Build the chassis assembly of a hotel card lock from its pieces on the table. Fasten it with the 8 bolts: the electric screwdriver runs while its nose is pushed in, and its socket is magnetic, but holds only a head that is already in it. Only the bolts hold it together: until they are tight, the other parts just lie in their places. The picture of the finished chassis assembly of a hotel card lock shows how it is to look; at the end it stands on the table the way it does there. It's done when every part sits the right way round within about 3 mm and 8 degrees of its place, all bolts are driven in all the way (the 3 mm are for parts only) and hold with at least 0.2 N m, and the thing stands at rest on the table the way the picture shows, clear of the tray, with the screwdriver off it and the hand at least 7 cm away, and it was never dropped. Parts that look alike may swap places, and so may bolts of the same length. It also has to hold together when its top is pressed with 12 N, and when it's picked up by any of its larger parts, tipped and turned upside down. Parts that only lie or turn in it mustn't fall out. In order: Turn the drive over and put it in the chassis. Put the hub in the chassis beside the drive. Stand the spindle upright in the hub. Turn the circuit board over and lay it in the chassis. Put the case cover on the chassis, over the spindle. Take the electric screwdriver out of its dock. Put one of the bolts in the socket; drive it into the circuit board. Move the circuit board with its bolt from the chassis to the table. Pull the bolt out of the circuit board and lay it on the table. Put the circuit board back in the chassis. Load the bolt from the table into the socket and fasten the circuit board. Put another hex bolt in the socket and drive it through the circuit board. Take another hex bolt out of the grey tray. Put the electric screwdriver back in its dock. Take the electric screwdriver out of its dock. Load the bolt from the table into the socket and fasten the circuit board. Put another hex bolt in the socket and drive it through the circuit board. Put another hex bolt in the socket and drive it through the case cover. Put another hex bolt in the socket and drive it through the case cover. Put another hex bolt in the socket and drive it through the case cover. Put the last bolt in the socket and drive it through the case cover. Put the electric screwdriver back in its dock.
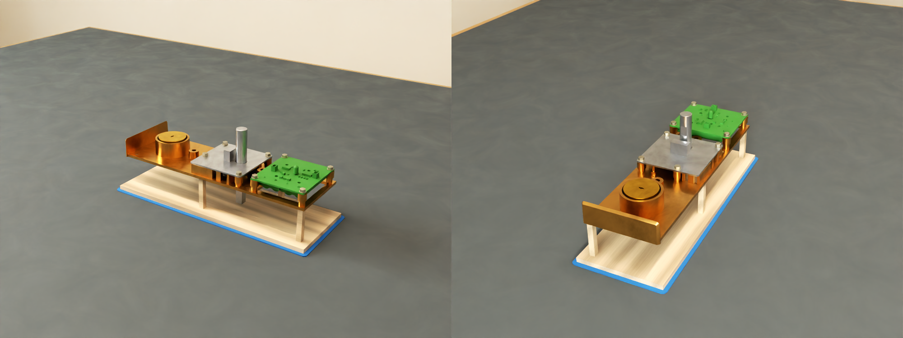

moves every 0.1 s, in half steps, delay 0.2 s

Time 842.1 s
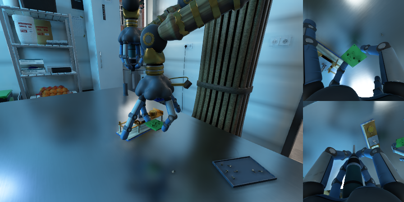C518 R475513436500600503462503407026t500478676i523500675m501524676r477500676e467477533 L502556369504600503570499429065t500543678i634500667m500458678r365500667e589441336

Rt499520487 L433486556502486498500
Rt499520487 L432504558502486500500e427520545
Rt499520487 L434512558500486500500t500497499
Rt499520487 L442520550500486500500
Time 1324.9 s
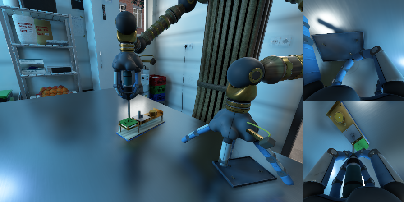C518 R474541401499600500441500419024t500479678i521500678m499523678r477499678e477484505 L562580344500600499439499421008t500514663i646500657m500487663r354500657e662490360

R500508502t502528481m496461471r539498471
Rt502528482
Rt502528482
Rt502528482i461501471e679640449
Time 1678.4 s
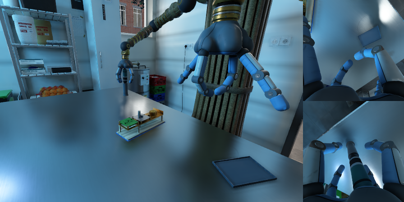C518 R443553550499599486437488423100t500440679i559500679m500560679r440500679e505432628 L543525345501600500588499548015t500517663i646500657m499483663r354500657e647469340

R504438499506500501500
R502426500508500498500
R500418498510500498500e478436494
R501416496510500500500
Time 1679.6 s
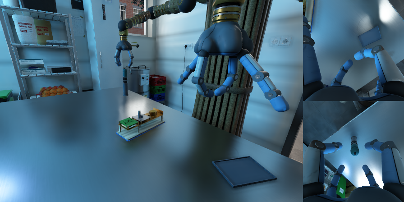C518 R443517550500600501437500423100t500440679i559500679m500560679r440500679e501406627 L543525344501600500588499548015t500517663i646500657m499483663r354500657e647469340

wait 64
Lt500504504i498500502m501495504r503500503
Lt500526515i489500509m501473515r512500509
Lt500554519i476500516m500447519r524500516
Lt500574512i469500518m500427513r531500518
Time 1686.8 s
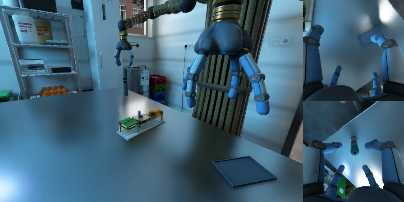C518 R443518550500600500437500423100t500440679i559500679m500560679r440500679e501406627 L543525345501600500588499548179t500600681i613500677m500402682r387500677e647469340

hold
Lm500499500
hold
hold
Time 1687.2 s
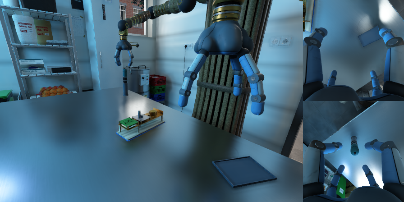C518 R443518550500600500437500423100t500440679i559500679m500560679r440500679e501406627 L543525345501600500588499548195t500610679i610500678m500390679r390500678e647469340

hold
Lt500498500i497500500m500502500r503500500
L497500505t500492500i491500501m500508500r509500501
L490504512t500488500i487500500m500511500r513500500
L480506522t500489500i488500500m500511500r512500500
L472508532t500492500i489500500m500511500r511500500
L463512542t500495500i489500500m500511500r512500500
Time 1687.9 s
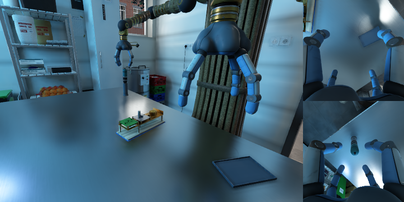C518 R443518550500600501437500423100t500440679i559500679m500560679r440500679e501406627 L541526346501600500588499548179t500599679i598500679m500400679r402500679e644470340

L456514547t500495500i489500500m500511500r512500500
L455512550t500494500i489500500m500511500r512500500e444510503
L455514552t500492500i489500500m500511500r512500500
L455514550t500492500i488500500m500511500r512500500
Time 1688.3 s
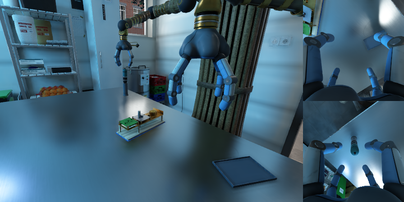C518 R443518550500600501437500423100t500440679i559500679m500560679r440500679e501406627 L532529356502600500588499548158t500591679i585500679m500414679r416500679e633473341

L453514550t500491500i488500500m500511500r512500500
L453512550t500491500i488500500m500511500r512500500e441506510
L453514550t500491500i488500500m500512500r512500500
L454514548t500491500i488500500m500512500r512500500
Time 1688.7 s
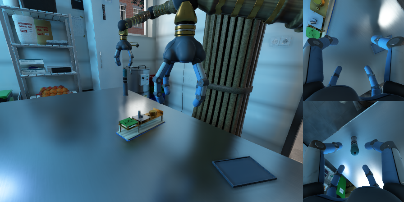C518 R443518550500600501437500423100t500440679i559500679m500560679r440500679e501406627 L521532367502600500588499548133t500580679i571500679m500427679r431500679e620475343

L454512548t500490500i488500500m500512500r512500500
L452512548t500489500i488500500m500513500r512500500
L452512548t500488500i487500500m500513500r512500500e440502518
L454512548t500488500i487500500m500513500r512500500
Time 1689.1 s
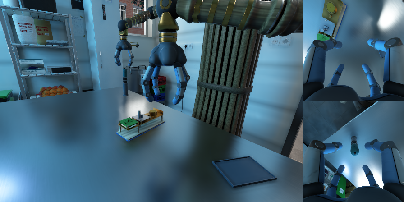C518 R443518550500600501437500423100t500440679i559500679m500560679r440500679e501406627 L510535378502600500588499548107t500568679i556500679m500442679r445500679e607477347

L454512548t500487500i487500500m500513500r512500500
L455514550t500487500i487500500m500513500r513500500
L455514550t500487500i493500500m500513500r507500500e442498526
L455514550t500487499i494500499m500507499r506500499
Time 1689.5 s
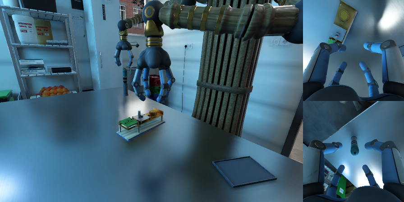C518 R443518550500600501437500423100t500440679i559500679m500560679r440500679e501406627 L499538389502600500588498548075t500552679i541500679m500457679r460500679e595478352

L456514545t500487499i496500499m500505499
L463522538t500494498i489500496m500511496r511500496
L473530530t500487493i475500488m500525488r525500488
L486534521t500479488i465500479m500535479r535500479
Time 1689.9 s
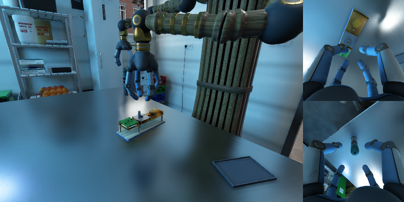C518 R443518550500600501437500423100t500440679i559500679m500560679r440500679e501406627 L489542399502600500588499548048t500535678i533500679m500467679r467500678e583478358

L496532509i473500484m500526484r526500484e492506512
L500526502t500492497i490500495m500509495r509499495
L502518500t500513510i524497513m500477512r476497513
L502508502
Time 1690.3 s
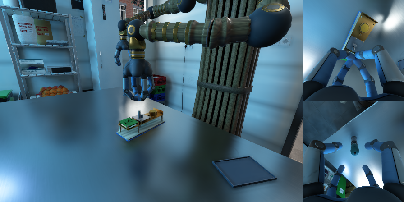C518 R443518550500600500437500423100t500440679i559500679m500560679r440500679e501406627 L485549403502600500588499548007t500517669i508503666m500491667r492503666e581480361

Lt500512507
Li508500503
hold
hold
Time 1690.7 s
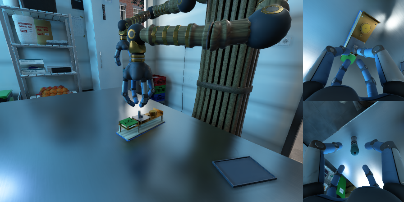C518 R443518550500600500437500423100t500440679i559500679m500560679r440500679e501406627 L485551403501600500588499548042t500531678i531500679m500469679r470500678e581480362

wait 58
L504504499
L504512497
L506522497
L505530495
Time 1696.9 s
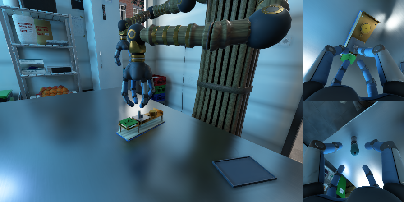C518 R443518550500600500437500423100t500440679i559500679m500560679r440500679e501406627 L485552403501600500588499548044t500532679i531500679m500468679r468500679e582481362

L505532495
L504528497
L504522499
L504514499e496500501
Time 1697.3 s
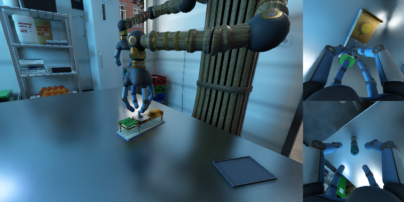C518 R443518550500600500437500423100t500440679i559500679m500560679r440500679e501406627 L485559402501600500588499548044t500532679i531500679m500468679r468500679e583483364

L504506497
L502500498
hold
Lt500497500i497500500m500503500r502500500
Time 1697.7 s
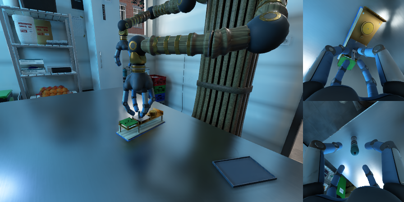C518 R443518550500600500437500423100t500440679i559500679m500560679r440500679e501406627 L486562402501600500588499548044t500532679i531500679m500468679r468500679e583484363

Lt500495500i495500500m500505500r504500500
Lt500495500i495500500m500505500r505500500
Lt500495500i495500500m500506500r505500500
Lt500495500i495500500m500506500r505500500
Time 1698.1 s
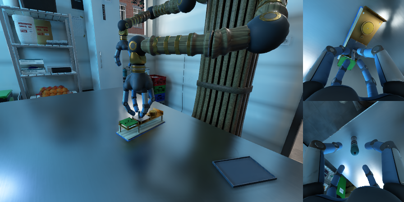C518 R443518550500600500437500423100t500440679i559500679m500560679r440500679e501406627 L486562402501600500588499548036t500528679i528500679m500472679r472500679e583484364

Lt500495500i494500500m500506500r505500500
Lt500495500i494500500m500506500r505500500
Lt500495500i494500500m500506500r505500500
Lt500495500i494500500m500506500r505500500
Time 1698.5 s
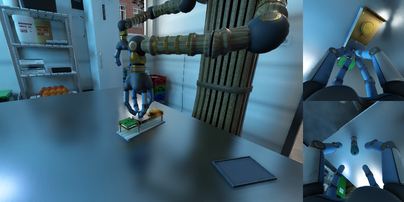C518 R443518550500600500437500423100t500440679i559500679m500560679r440500679e501406627 L486562402501600500588499548023t500521679i521500679m500479679r477500679e583484364

Lt500495500i494500499m500506499r505500500
Lt500495500i494500499m500507499r506500500
Lt500495500i494500500m500506500r506500500
Lt500495500i499500500m500501500r506500500
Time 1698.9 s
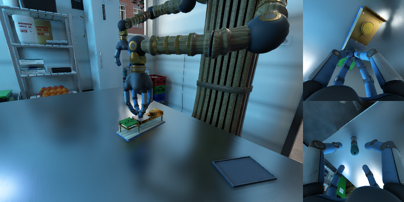C518 R443518550500600500437500423100t500440679i559500679m500560679r440500679e501406627 L486562402501600500588499548010t500515679i515500679m500485679r483500679e583484364

Lt500500499i500500499r506500499
Lt500493495i488500493m500513493r510500494
Lt500482488i471500482m500530481r525500482
Lt500472481i459500469m500541468r537500470
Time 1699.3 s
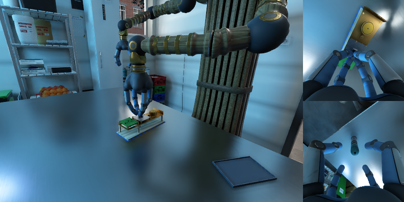C518 R443518550500600500437500423100t500440679i559500679m500560679r440500679e501406627 L486562402501600500588499548008t500514679i515500679m500486680r487500680e583484363

Lt500470479i457500465m500543464r540499466
hold
Lm501543465
hold
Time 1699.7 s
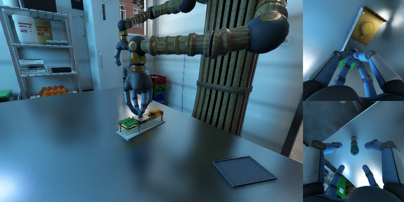C518 R443518550500600500437500423100t500440679i559500679m500560679r440500679e501406627 L485562402501600500588499548005t500512678i512500679m499488679r488500678e583484364

hold
Lr539500467
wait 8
Lm502543464
L504496499500496500500
L504498499500490500500
L502498500500480500500
L502496502500472500500
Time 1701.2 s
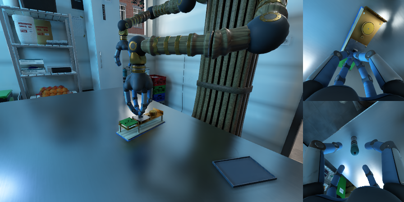C518 R443518550500600500437500423100t500440679i559500679m500560679r440500679e501406627 L486562402501600500586499551005t500512678i512500679m500488679r488500678e583484364

L504498501500468500500
L504498499500466500500
L504498499500466500500e498508511
L502498500498466500500
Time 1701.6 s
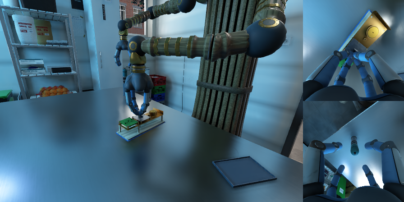C518 R443518550500600500437500423100t500440679i559500679m500560679r440500679e501406627 L486562402501600501572499570005t500512678i513500679m500488679r488500678e584488367

L502498500498470500500
L504498499500476500500t501472480r539500468
L504498499500486500500t501472480i458499465m500543464
L504498499500494500500i458498465
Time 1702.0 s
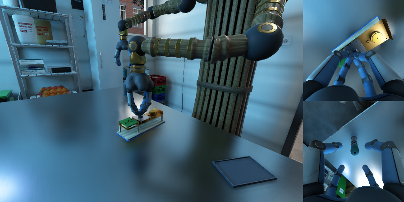C518 R443518550500600500437500423100t500440679i559500679m500560679r440500679e501406627 L485562402501600500554499584005t500512678i513502679m502488679r489499678e585490369

Lt501472479r538502468
Lt501472479i457497465m498543464
Lt501472480
Lt501472480i457496465
Lt501472480r538503468
Lt501472480
Lt501472480
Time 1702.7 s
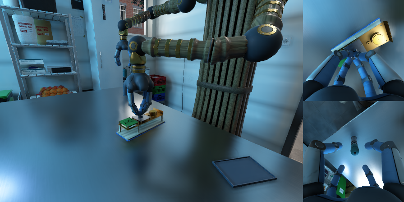C518 R443518550500600500437500423100t500440679i559500679m500560679r440500679e501406627 L486562402501600500552499585005t500512678i513502679m502488679r489499678e585490369

Lt501482489i472497481m498528481r525502483
Lt500497498i495499497m500505497r505500497
Lt500501500i501500500m500499500r499500500
Lt500501500i501500500m500499500r499500500
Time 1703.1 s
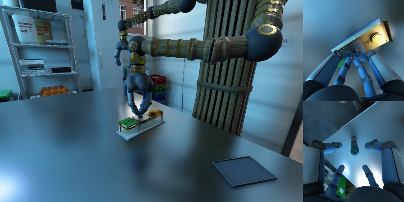C518 R443518550500600500437500423100t500440679i559500679m500560679r440500679e501406627 L486562402501600500552499585006t500513678i514502679m502487679r488499678e585490369

Lt500501499i501500499m500499499r498500499
Lt500502499i501500499m499498499r498500499
Lt500503499i502500499r497500499
Lt500502500m499498500r498500500
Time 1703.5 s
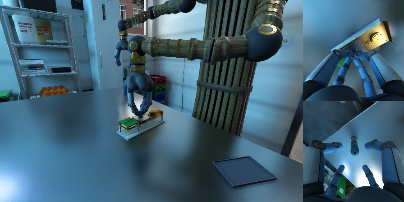C518 R443518550500600500437500423100t500440679i559500679m500560679r440500679e501406627 L486562402501600500552499585011t500515678i516502679m502485679r486498678e585490369

Lt500500501m500499500
Li501499500m500498500r499501501
Lt500497501i496498500m498505500r502502501
Lt500495500
